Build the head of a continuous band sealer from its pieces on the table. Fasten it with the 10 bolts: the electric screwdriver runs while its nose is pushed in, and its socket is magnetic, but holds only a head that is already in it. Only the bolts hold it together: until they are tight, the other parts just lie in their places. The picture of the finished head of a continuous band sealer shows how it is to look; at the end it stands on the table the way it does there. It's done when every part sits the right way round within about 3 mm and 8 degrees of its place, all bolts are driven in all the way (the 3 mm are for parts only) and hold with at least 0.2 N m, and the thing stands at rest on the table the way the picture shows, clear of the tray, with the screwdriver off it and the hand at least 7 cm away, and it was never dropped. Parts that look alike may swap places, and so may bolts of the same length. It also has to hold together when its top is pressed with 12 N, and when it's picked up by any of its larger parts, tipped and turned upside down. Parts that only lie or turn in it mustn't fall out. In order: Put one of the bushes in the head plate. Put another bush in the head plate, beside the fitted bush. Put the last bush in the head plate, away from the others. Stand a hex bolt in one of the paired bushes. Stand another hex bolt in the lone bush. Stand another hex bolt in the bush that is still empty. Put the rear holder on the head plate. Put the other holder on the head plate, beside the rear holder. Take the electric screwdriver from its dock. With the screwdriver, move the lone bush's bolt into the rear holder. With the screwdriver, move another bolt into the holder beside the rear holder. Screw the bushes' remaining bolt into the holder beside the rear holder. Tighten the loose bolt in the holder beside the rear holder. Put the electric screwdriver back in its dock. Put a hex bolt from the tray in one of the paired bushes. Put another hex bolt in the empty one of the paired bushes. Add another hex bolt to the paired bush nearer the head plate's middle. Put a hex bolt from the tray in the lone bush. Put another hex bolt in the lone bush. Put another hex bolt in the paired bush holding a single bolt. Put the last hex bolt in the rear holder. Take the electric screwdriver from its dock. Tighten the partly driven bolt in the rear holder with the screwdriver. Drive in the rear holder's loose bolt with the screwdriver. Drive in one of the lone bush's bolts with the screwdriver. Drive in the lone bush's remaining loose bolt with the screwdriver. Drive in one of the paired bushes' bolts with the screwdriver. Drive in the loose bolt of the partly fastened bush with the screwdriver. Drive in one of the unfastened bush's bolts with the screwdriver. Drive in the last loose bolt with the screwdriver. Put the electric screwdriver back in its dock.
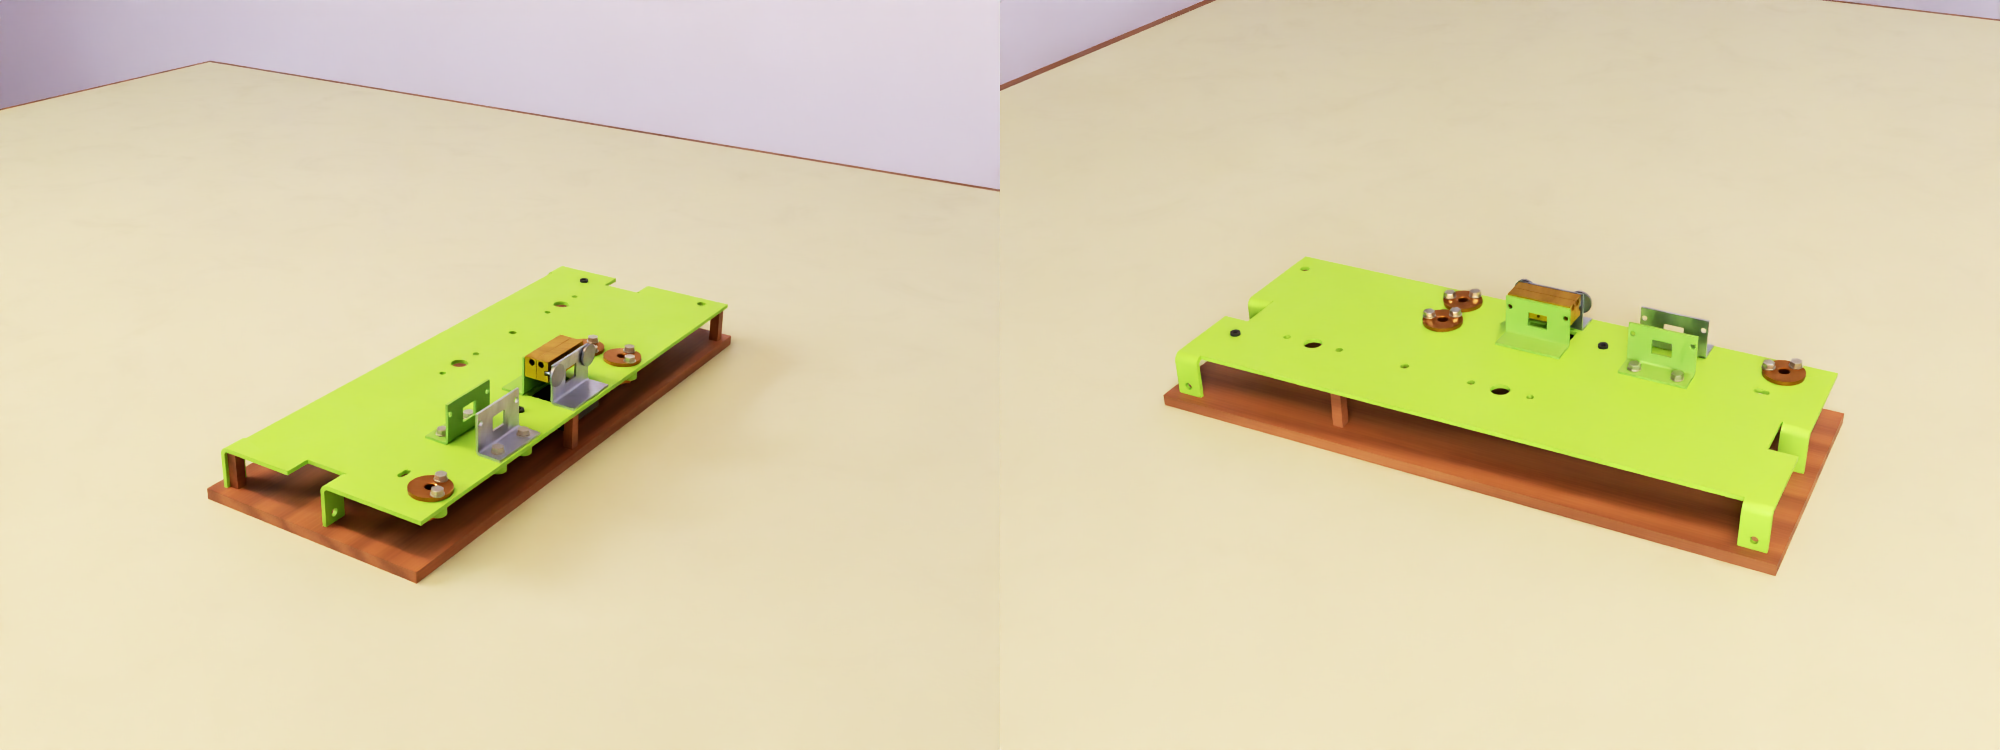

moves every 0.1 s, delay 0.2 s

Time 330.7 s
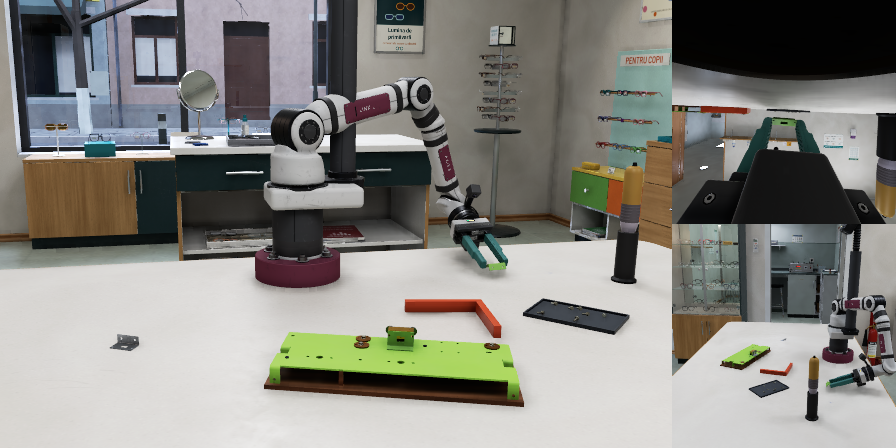C511 R582587586520534408598491518035

R500497499508514473500
R500498499508515472500
R500498499508516472500
R500498499508516472500
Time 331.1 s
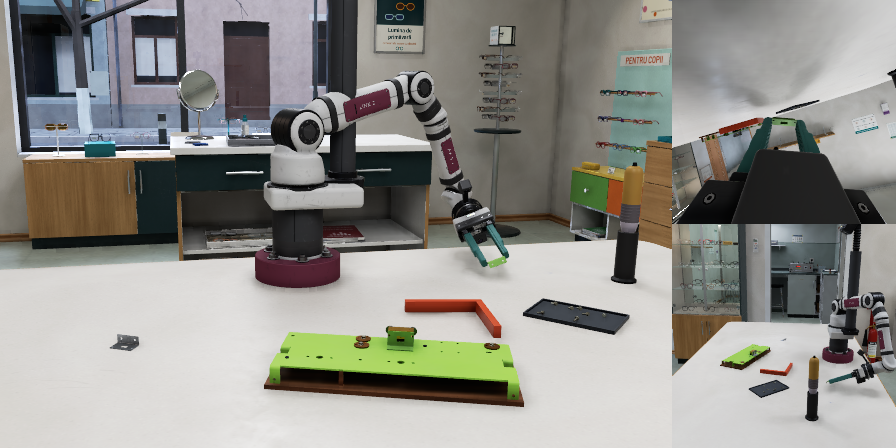C511 R582586585516537408591459499035

R500498499507516472500
R500499500506517472500
R500498500506517472500
R500498499506517472500
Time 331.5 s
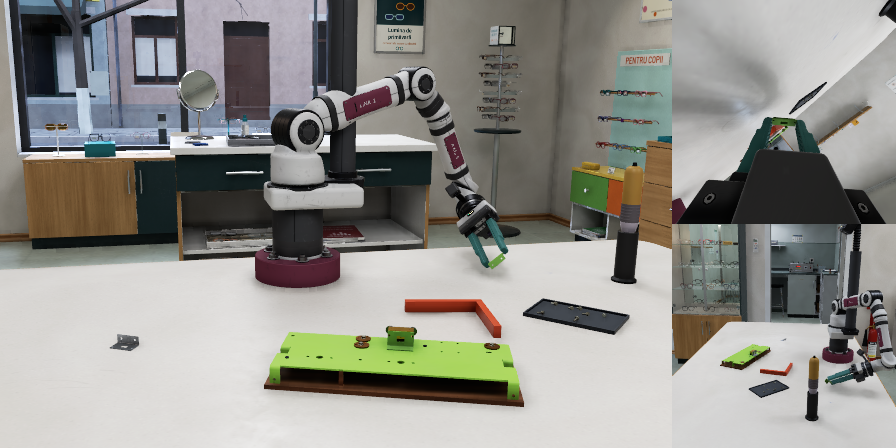C511 R582585585510542410559425472035

R500498499506517472500
R501498500506518472500
R501498500505518472500
R500498500505519473500
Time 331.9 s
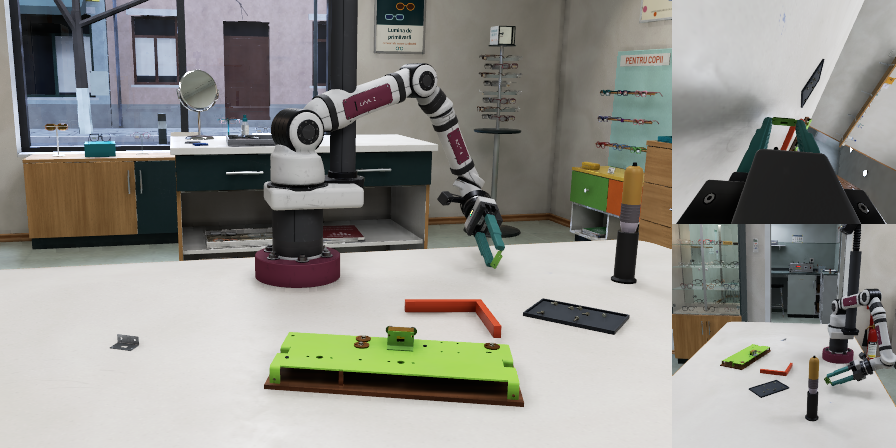C511 R582584585506546412516412455035

R500498500505519473500
R501498500504519473500
R501498500504519473500
R500498500503520473500
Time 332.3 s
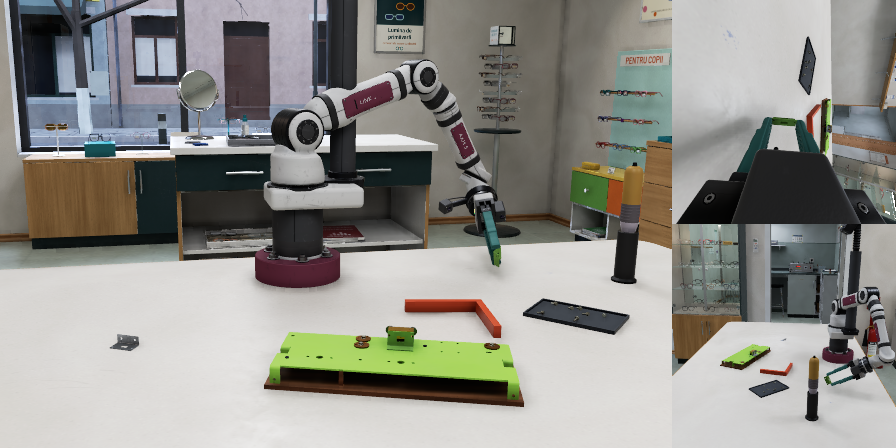C511 R582583584501551414468418451035

R500498500503520474500
R500498500503520474500
R500498500503521474500
R501498500502521474500
